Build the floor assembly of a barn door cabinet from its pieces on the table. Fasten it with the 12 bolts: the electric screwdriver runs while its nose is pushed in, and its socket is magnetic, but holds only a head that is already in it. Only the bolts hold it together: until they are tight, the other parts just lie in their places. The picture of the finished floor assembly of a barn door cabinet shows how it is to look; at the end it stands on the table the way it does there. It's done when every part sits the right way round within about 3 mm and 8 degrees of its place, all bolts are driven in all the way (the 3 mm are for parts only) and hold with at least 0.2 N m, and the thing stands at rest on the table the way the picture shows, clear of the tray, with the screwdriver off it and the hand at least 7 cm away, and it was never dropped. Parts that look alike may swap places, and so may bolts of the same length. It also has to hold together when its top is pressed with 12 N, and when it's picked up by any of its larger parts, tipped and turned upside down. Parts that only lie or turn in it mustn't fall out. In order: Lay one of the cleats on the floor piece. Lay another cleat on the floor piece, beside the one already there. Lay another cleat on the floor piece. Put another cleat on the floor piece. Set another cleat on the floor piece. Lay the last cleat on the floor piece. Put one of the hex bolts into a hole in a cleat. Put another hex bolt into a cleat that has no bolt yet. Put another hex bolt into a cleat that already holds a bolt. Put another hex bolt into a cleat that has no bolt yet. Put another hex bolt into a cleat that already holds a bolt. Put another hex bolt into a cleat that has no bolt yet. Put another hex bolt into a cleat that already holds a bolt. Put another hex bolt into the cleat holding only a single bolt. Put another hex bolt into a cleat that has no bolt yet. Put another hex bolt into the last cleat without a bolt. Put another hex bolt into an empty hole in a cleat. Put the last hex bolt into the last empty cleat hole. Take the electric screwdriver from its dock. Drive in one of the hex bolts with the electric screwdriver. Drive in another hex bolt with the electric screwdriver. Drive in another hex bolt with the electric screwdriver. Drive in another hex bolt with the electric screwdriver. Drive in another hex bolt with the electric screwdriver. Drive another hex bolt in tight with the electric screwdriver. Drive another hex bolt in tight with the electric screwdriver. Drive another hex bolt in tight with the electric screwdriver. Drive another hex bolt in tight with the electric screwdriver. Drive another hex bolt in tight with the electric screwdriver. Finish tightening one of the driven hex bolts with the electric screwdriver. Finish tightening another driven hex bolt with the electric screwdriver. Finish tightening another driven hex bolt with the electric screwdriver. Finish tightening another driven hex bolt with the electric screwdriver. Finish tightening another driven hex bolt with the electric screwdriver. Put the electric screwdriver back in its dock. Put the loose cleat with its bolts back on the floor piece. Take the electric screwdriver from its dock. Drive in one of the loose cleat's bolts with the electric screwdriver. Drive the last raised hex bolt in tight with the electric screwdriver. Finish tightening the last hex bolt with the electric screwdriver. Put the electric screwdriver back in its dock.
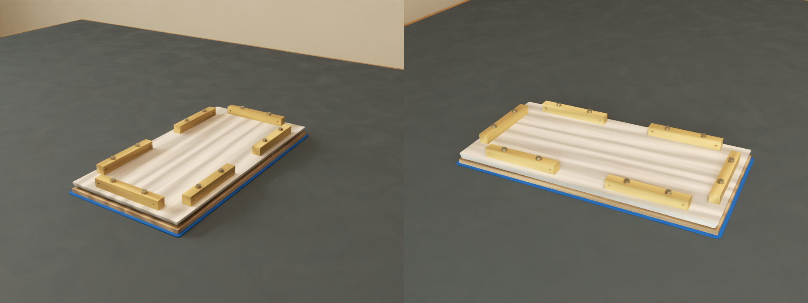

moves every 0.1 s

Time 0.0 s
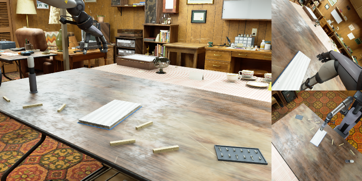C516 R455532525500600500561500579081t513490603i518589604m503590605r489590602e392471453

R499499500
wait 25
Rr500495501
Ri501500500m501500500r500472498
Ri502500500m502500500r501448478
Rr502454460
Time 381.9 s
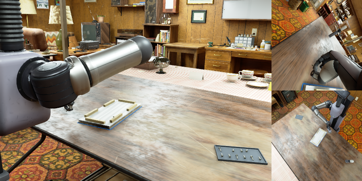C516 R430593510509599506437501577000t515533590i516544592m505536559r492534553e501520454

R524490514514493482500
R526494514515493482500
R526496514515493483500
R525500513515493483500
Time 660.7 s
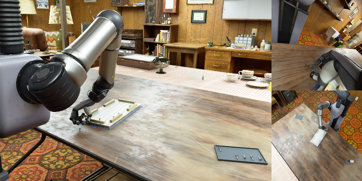C516 R445602492500597476400500498000t514530590i515549591m506537563r492534556e478502462

R499506492500490500500
R499508490500488500500
R499509490500489500500
R499508492500492500500
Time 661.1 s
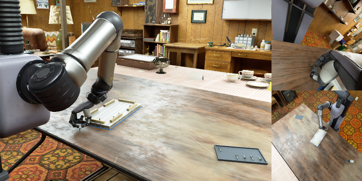C516 R445604489503597476401500487000t514530590i515549591m506537563r492534556e477504463

R500507494
R500505496
hold
hold
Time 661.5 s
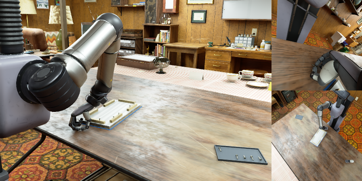C516 R445606488504597476401500483000t514530590i515549591m506537563r492534556e477505464

Rt500501500
Rt500505500i500496500
hold
Ri500495500
R499500500t500503501i500496500
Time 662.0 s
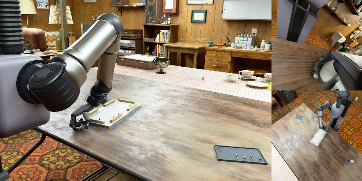C516 R445606488504597476401500483000t514534590i516546592m506537563r492534556e477505464

Rt500500499i500499499m500500499r500500499
Rm500500498r500500498
Rm500500497
Rt500501500i500499500r500500498
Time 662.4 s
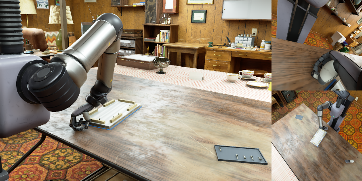C516 R445606488504597476401500483000t514534590i516545591m506537561r492534554e477505464

hold
hold
Rm500500499
hold
hold
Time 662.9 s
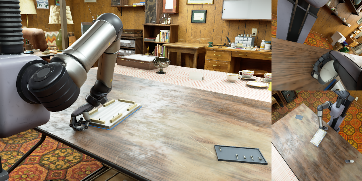C516 R445606488504597476401500483000t514534590i516545592m506537559r492534552e477505464

Rr500500499
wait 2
R499499500
R499497500
R499493500501502500500
R500488500503505500500
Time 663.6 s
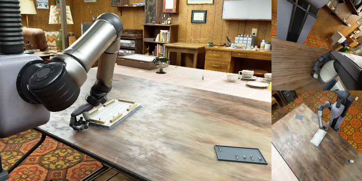C516 R445606488504597477401500483000t514534590i516545592m506537559r492534552e477504463

R501484500506510500500i500499499
R502482501509515501500
R503482502511518500500
R504482503512520500500
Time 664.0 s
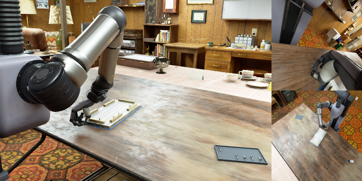C516 R446601488501599484400500496000t514534590i516545592m506537559r492534552e481499457

R504482504512520499500
R504482505513520499500
R504483506514520498500
R505484508514520497500
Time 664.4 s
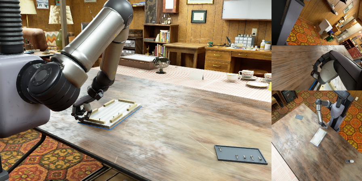C516 R447596490500600496401500515000t514534590i516545591m506537559r492534552e486493447

R505485509515518495500
R505486511516517494500
R505487513517515493500
R506489514518513492500
